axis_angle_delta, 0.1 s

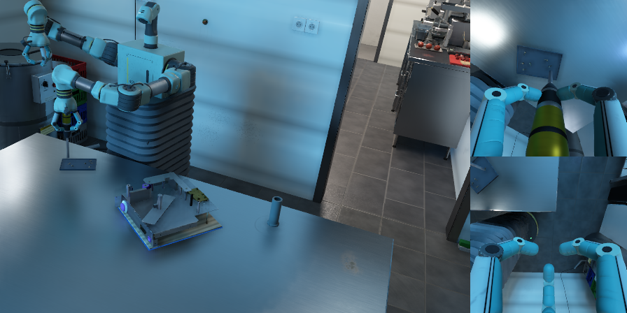R 356 -371 348, 0 0 -100, -34 -94 0, 36, tips 0 -26 133, 23 13 133, -22 13 133. L 500 -56 166, 0 3 -100, 99 -15 -1, 28, tips 0 22 132, 17 -11 132, -22 -10 132. Base. Camera 1734 1353 1025, -80 -39 -46, -49 86 11

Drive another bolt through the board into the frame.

right position: 0.0 0.0 0.0; gripper: 3.6; thumb: 0.0 0.0 0.0; index: 0.1 0.0 0.0; middle: 0.0 0.0 0.0
left position: 0.1 0.3 -0.4; rotation: 0.08 1.00 0.00 0.6; gripper: 1.3; thumb: 0.0 -1.6 -1.1; index: -2.2 1.1 -1.8; middle: 2.2 1.2 -1.7
base: 0.0 0.0 0.0
